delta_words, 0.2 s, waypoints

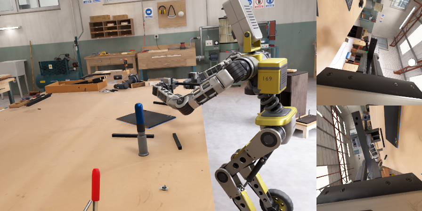R 149 351 1802, -60 0 -80, 0 100 0, 14. L 91 351 1824, 60 1 80, 1 -100 0, 14. Base. Camera 521, -2 26 97, 100 8 0

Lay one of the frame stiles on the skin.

R right 0 tipaway 0 close 14 L right 0 close 14 B500500500
